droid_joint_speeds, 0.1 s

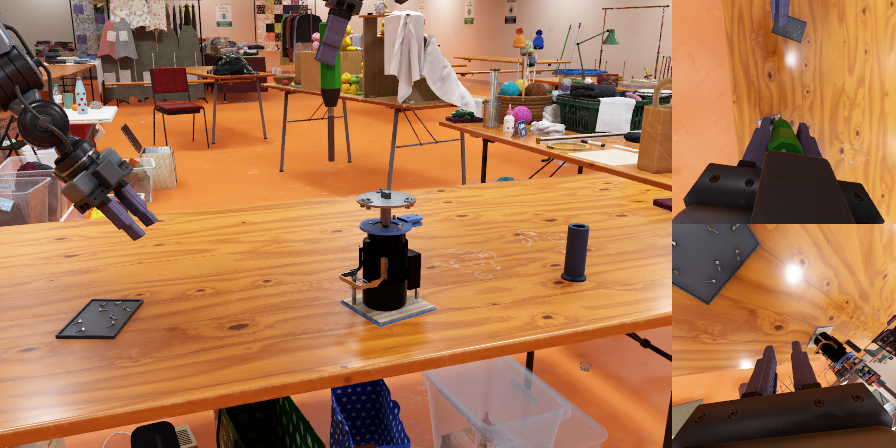R joints -11 72 -67 101 -1 7 64, 157 -304 937, 22 57 -79, -44 78 43, 23. L joints 75 24 -96 126 -69 -11 69, 255 -11 1194, -16 -30 -94, -88 48 0, 37. Torso joints 718. Base. Camera 1160 -602 1236, -79 53 -29, 56 83 -1

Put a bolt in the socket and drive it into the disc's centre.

[-0.04, -0.07, 0.08, -0.01, -0.10, -0.32, 0.62, 0.81, 0.00, 0.00, 0.00, 0.00, 0.00, 0.00, 0.00, 1.00, 0.000, 0.000, 0.000, 0.00]
